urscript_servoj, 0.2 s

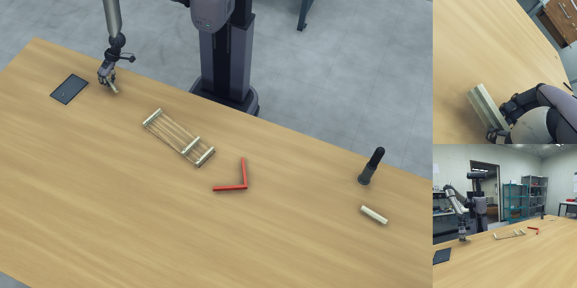R joints 144 38 -6 121 32 27 -54, 463 -294 30, 0 1 -100, 96 -30 0, 11, tips 13 28 104, 18 52 105, 3 50 105, -10 47 102. Torso joints 681. Base. Camera 1406 688 1552, -48 -24 -85, -43 90 -1
servoj([2.5219, 0.6637, -0.1044, 2.1191, 0.5513, 0.4642, -0.9420])
rq_move(221)
set_thumb([0.013, 0.028, 0.104])
set_index([0.018, 0.052, 0.105])
set_middle([0.003, 0.050, 0.105])
set_ring([-0.010, 0.047, 0.102])
set_torso([0.681])
set_base([0.000, 0.000, 0.0000])

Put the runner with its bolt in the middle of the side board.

servoj([2.5770, 0.5996, -0.1087, 2.1322, 0.5483, 0.3659, -0.9904])
rq_move(255)
set_thumb([0.013, 0.038, 0.101])
set_index([0.018, 0.046, 0.103])
set_middle([0.003, 0.047, 0.104])
set_ring([-0.010, 0.046, 0.102])
set_base([0.000, 0.000, -0.0001])
